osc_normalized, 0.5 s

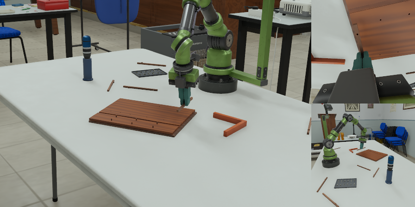R 366 224 73, -21 -12 -97, 53 -85 -1, 6. Camera 1341 1396 598, -55 -76 -33, -81 58 2

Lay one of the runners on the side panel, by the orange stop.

[-0.034, 0.038, -0.208, 0.000, 0.000, 0.000, 1.00]
